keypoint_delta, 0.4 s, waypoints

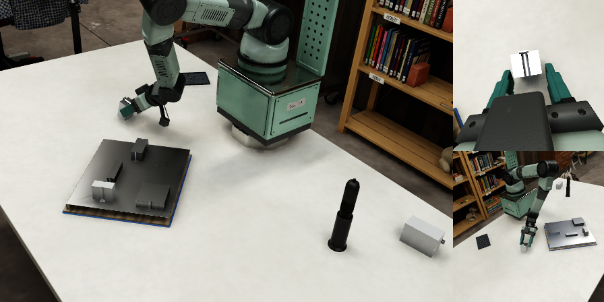R -252 883 1494, -63 64 44, 57 -1 82, 55. Camera 1687, 4 57 82, 100 -7 0

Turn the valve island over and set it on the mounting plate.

R498501502523501532477502466
